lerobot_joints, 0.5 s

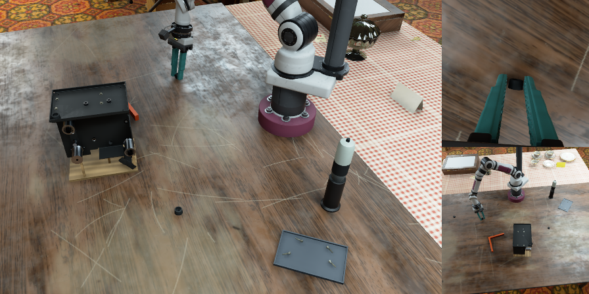R joints 105 46 102 12 39 66, -59 -411 17, 20 -6 -98, -33 -94 -1, 22. Camera 1024 250 795, -68 -31 -66, -42 91 1
{"j1.pos": 105.3, "j2.pos": 46.1, "j3.pos": 101.9, "j4.pos": 12.1, "j5.pos": 38.8, "j6.pos": 65.8, "grip.pos": 28}

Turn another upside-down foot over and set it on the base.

{"j1.pos": 87.3, "j2.pos": 51.5, "j3.pos": 92.2, "j4.pos": -37.9, "j5.pos": 53.8, "j6.pos": 116.3, "grip.pos": 27}
